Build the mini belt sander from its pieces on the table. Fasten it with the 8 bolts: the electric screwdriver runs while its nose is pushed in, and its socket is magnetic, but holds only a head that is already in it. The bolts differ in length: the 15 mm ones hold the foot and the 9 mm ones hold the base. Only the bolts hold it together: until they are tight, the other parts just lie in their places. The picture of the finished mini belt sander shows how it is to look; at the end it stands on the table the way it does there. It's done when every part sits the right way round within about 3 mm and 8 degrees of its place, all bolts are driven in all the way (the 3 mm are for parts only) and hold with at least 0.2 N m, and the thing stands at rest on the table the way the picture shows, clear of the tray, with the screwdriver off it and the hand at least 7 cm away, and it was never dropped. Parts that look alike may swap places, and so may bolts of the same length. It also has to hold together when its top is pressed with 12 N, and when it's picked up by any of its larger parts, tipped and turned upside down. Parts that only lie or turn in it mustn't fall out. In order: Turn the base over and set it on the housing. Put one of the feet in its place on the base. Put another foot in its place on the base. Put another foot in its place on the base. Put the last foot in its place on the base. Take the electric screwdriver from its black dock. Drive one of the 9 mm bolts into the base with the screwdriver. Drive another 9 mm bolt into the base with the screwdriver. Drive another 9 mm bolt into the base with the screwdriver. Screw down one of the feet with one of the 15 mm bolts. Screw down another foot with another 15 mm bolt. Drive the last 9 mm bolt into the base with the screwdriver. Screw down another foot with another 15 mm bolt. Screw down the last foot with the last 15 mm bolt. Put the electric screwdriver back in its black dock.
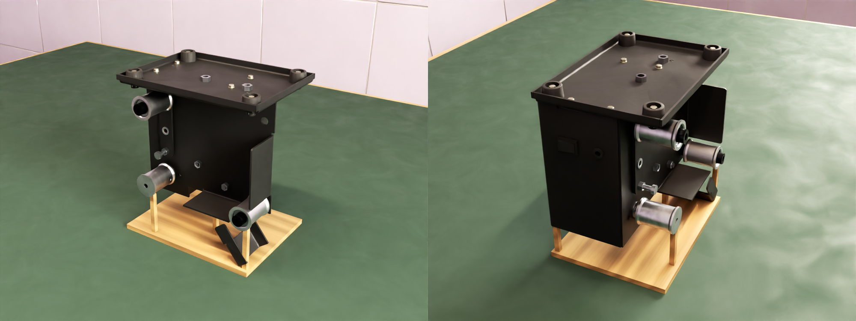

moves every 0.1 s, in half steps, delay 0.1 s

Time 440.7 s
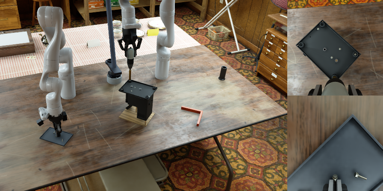C536 R397797566499600500458500591002e397644598 L488709633508595471405498468036e535625714

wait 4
L500502500
hold
L500506500
L500508500
L502510501
L502512501
hold
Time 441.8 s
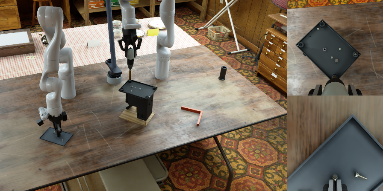C536 R397797566499600500458500591002e397644598 L488710633508595471405498469036e536625714

L500510500
hold
L500512500
hold
hold
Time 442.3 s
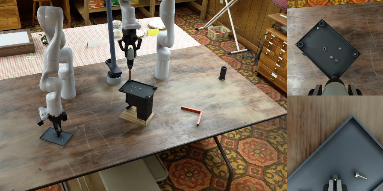C536 R397797566499600500458500591002e397644598 L488710633508595471405498468036e535625714

hold
hold
hold
hold
hold
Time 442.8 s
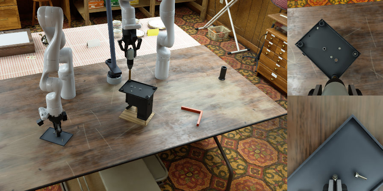C536 R397797566499600500458500591002e397645598 L488710633508595471405498468036e535625714

hold
hold
L503512499
L501512498
hold
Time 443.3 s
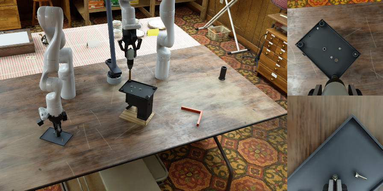C536 R397797566499600500458500591002e397645598 L488710633508595471405498469036e535625714

hold
hold
hold
hold
hold
